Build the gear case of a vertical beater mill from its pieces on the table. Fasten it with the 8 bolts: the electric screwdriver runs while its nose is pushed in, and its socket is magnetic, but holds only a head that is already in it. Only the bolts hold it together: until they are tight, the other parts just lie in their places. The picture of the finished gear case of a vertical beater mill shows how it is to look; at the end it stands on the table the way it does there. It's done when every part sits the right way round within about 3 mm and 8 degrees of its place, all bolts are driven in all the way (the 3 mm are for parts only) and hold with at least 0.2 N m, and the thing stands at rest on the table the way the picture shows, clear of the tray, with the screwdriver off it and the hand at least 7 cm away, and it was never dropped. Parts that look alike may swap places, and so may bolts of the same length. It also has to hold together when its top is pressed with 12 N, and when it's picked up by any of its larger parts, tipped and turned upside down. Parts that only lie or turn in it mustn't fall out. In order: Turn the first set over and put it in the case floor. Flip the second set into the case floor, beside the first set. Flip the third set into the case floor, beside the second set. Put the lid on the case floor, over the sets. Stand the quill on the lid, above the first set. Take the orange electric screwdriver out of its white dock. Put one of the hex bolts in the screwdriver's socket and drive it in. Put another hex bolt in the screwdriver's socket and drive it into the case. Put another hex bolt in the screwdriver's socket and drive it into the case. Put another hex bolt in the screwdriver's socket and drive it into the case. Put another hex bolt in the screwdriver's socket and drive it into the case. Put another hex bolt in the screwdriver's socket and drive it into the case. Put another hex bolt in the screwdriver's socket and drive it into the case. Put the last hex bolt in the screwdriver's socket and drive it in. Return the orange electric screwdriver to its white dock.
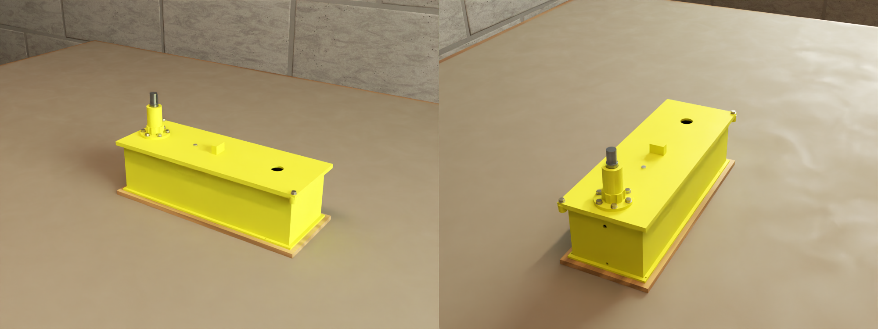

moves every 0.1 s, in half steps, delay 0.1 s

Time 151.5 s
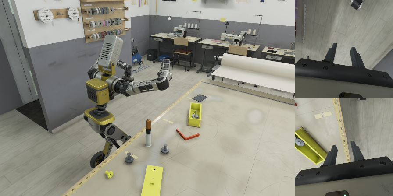C529 R534682625499600500417499556040e519641552 L448717695500600500411500545040e384649725

R499500510500498500500 L496500504 B443501473
R499500510 L494500503500498500500 B448501476
R500500511500498500500 L493500504 B455501478
R499500513 L490500507500498500500 B461501481
R499502513500498500500 L493502507500498500500 B469501485
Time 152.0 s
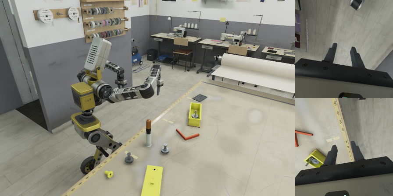C529 R516681598499600500421499562040e499641529 L435717673500600500414500552040e375649711

R499502516500496500500 L493502507500496500500 B476500489
R499500518 L490502507500496500500 B484500493
R501500517500496500500 L490500507500496500500 B492500496
R499500516 L490500507
R500502514500498500500 L495502506500498500500
